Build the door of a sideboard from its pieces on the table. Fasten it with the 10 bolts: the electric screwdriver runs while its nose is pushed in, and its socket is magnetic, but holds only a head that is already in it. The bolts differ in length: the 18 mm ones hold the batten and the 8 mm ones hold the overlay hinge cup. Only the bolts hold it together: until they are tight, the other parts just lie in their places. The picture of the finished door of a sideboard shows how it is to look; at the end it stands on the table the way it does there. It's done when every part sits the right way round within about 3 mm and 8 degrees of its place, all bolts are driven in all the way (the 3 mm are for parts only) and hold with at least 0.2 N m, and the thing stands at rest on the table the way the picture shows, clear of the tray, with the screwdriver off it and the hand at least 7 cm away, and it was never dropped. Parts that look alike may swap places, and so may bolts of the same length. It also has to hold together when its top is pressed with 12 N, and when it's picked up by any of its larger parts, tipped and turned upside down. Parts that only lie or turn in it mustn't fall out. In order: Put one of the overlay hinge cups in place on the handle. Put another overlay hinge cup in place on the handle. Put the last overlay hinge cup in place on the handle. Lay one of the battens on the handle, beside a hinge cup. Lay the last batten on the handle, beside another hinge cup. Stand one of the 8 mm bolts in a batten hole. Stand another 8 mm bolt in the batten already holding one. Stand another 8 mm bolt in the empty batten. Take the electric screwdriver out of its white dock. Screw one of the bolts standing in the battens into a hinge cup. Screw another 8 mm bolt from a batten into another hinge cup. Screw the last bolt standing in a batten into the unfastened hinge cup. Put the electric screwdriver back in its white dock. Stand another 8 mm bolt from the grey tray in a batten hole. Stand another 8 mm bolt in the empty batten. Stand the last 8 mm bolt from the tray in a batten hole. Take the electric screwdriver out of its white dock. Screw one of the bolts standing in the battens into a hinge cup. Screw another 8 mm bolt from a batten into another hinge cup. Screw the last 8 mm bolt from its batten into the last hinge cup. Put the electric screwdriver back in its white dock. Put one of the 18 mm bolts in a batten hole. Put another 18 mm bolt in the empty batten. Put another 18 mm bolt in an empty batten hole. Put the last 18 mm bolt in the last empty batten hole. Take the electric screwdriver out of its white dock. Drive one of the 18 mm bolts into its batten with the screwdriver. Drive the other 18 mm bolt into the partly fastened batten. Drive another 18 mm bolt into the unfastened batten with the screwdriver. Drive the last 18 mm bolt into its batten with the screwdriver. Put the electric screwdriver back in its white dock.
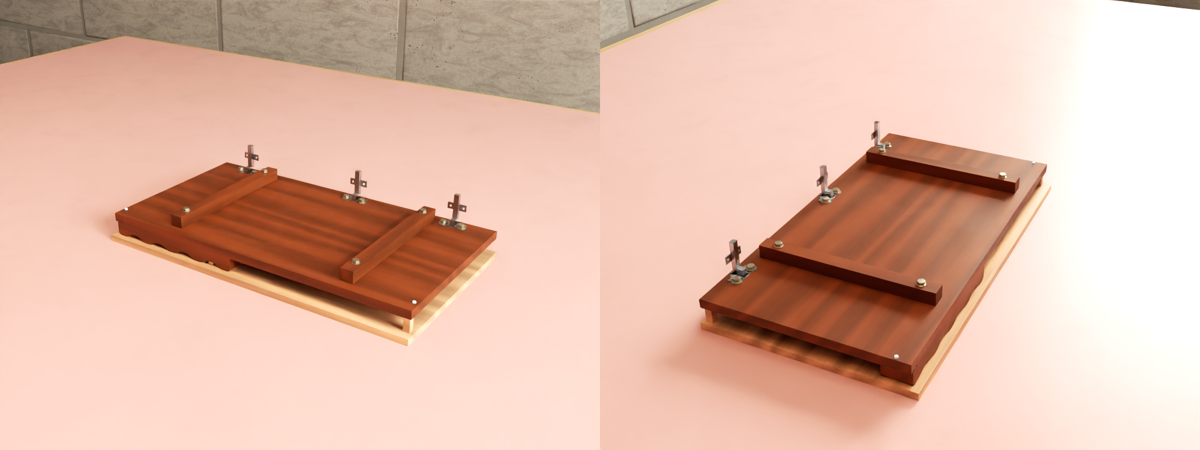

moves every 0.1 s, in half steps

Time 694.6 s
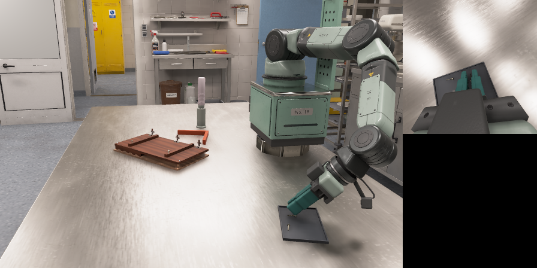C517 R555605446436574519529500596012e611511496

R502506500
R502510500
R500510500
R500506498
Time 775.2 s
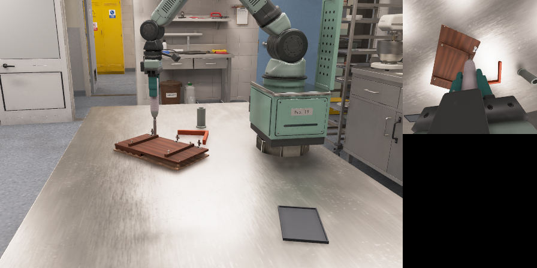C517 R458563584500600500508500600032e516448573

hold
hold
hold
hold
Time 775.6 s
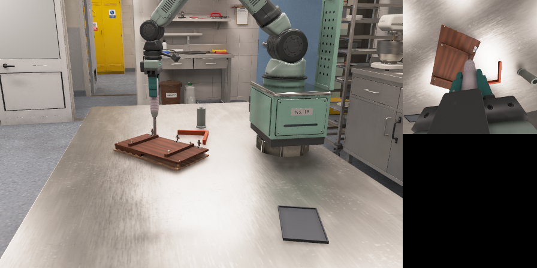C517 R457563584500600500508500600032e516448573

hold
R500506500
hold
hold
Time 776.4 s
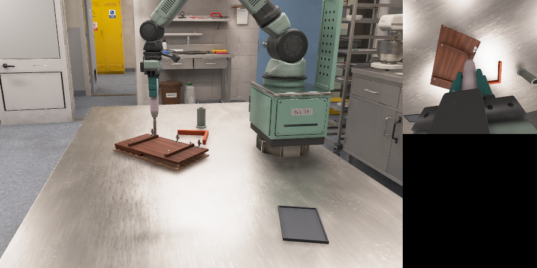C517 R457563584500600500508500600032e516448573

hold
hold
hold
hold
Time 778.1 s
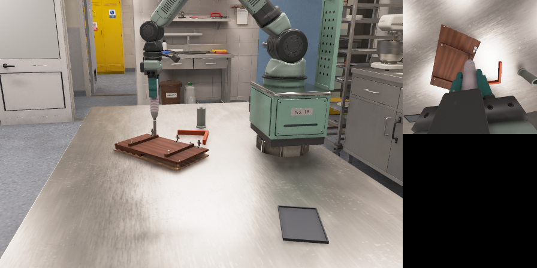C517 R457563584500600500508500600032e516448573

Re496500542
hold
R502502502
R502500500
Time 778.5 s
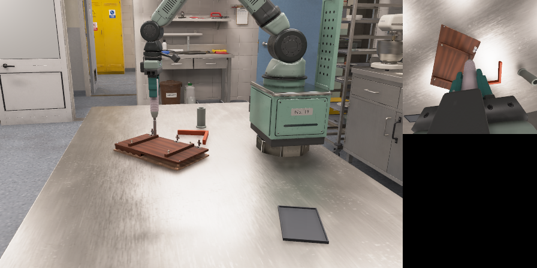C517 R457563584500600500508500600032e516448579

hold
hold
R500506500
R500510500
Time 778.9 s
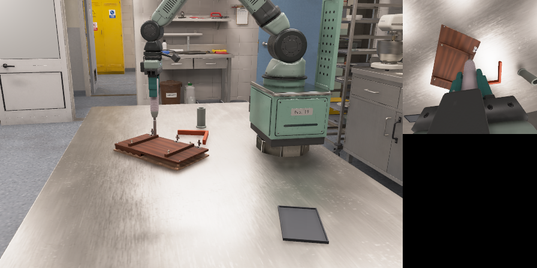C517 R457563584500600500508500600032e516448578

hold
R500506498
hold
hold
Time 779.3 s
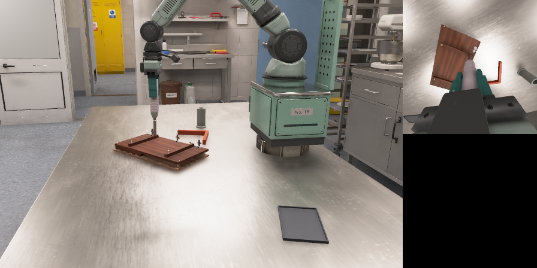C517 R457563584500600500508500600032e516448578

R502506500
hold
R502506502
hold
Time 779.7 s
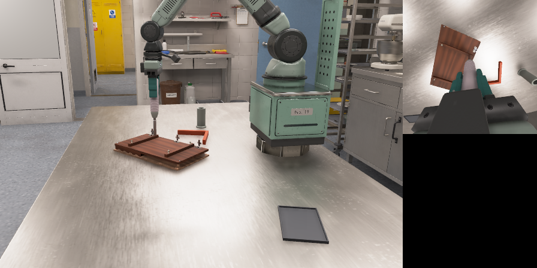C517 R457563584500600500508500600032e516448578

hold
hold
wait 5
R500504500
R498502500500500498500
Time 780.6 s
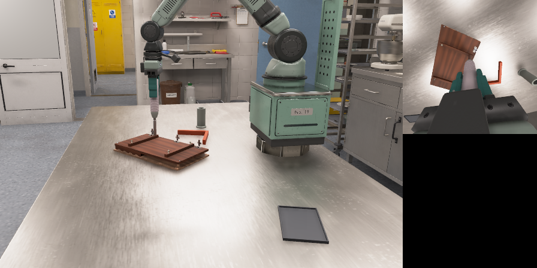C517 R457563584500600500508500600032e516448579

R496500500502500496500
R494500494506500494500
R490502488510500492500
R485504479516500489500
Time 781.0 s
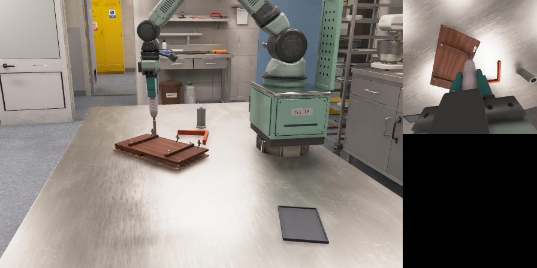C517 R456563583503600503508496600032e515449576

R481506475521500485500
R479508471523500483500
R477510471523500483500
R479512471523500483500
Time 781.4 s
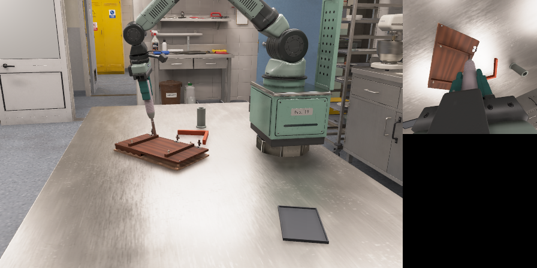C517 R452563577515597518507481598032e508458565

R479512471521500485500
R483512475519500487500
R485510481514500489500
R490504490508500494500
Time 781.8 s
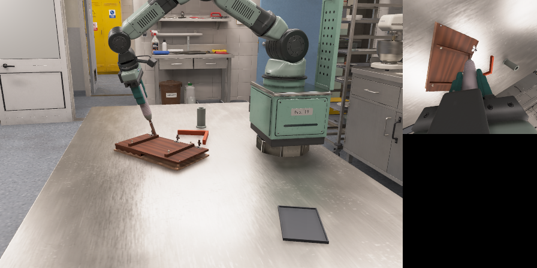C517 R448565572525592531504467594032e503468557

R496500496
R498496498500500500500
R498494500
R498494500
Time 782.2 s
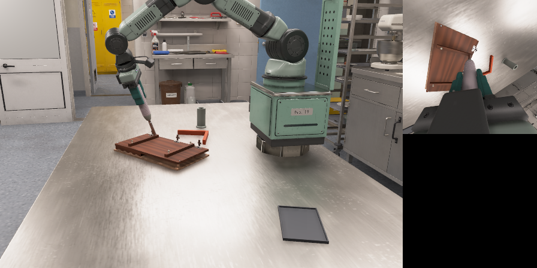C517 R447565571526591532504466594032e502470557

hold
hold
hold
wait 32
R502492502
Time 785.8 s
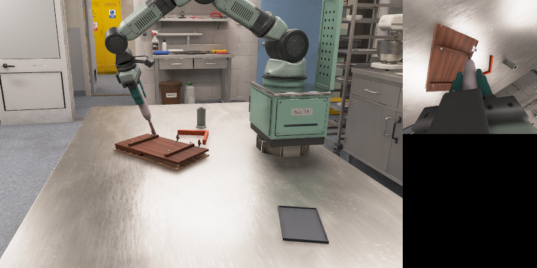C517 R447565571526591532504466594032e502470557

R504484504496500502500
R510474512490500508500
R513472519486500511500
R500476504483500513500
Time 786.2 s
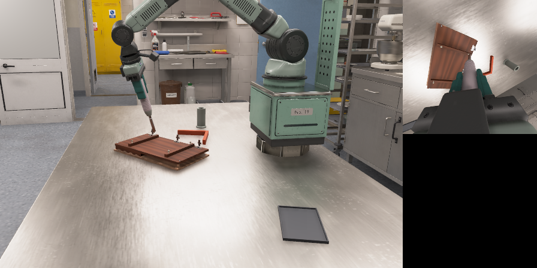C517 R449560574520595525505473596032e506463560

R481484481481500513500
R465488465479500515500
R461488461479502515500
R461488459479500515500
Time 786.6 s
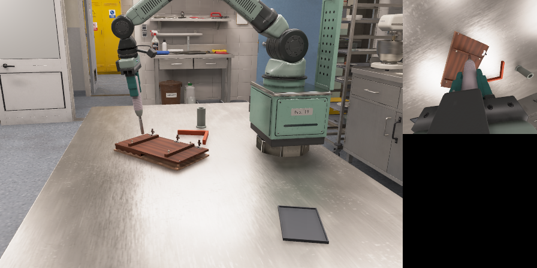C517 R442558567510599511508488599032e507459564

R467490465481500515500
R473492469486500511500
R479496477488500510500
R487502485
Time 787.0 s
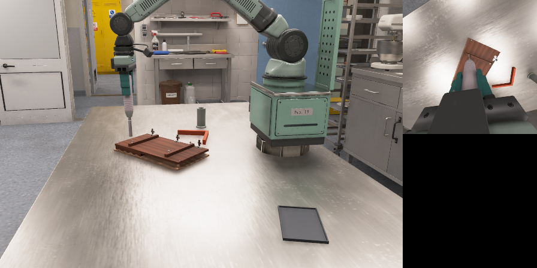C517 R437557561502600501508499600032e507459566

R494508496
hold
R500502500
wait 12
R502498500
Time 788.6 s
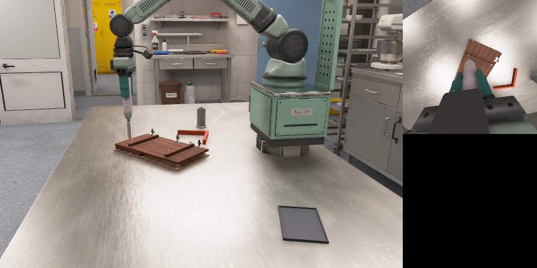C517 R437559561502600501508499600032e507460566

R506498498
R510500498
R510502498
R508504498
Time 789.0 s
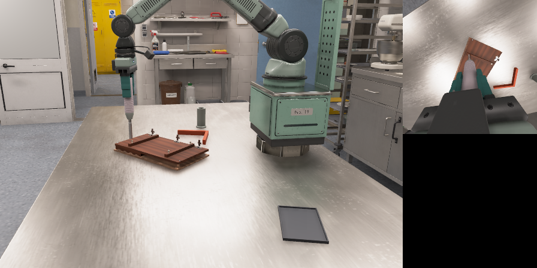C517 R438559561502600501508499600032e507459566

R506502498
R502502500
hold
R500500500
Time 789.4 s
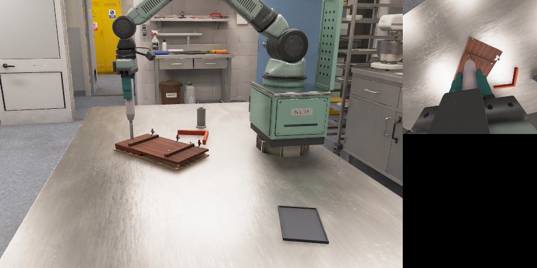C517 R439560561502600501508499600032e507459566

R500500500
hold
R500500500
R500500500
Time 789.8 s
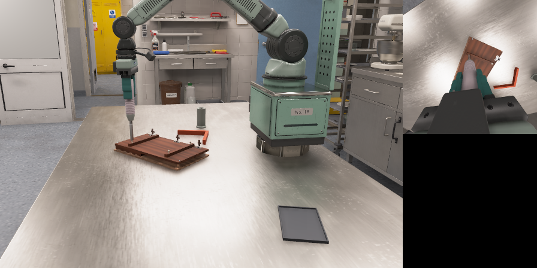C517 R439560560502600501508499600032e507459566

R500502500
hold
R502500500
R500498500
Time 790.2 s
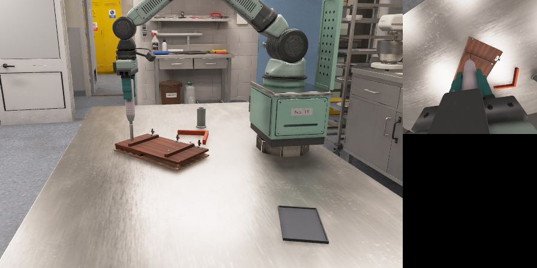C517 R439561560501600501508499600032e507459566

R500498500
hold
hold
hold
hold
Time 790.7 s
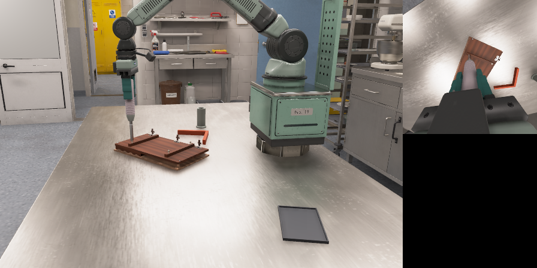C517 R439561560502600501508499600032e507459566

hold
hold
R500500500500506500500
R500502500500538500500
R500502500500574500500
